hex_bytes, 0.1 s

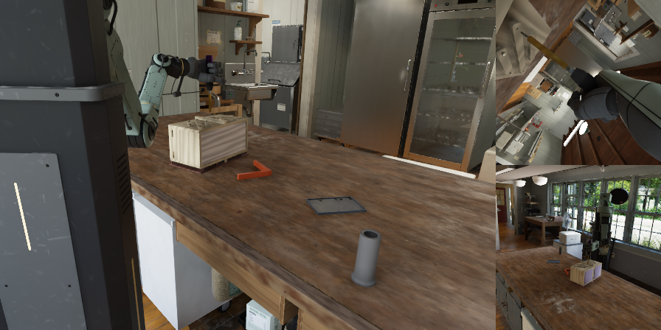R -78 84 1345, 100 3 -6, 6 5 100, 0, tips 44 76 123, 27 50 77, 7 48 77, -13 45 71. Base. Camera 425, 1 32 95, 100 -2 0

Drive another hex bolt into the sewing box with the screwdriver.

8098007FE800800800FFF800800800800800800800800800800800800800800800
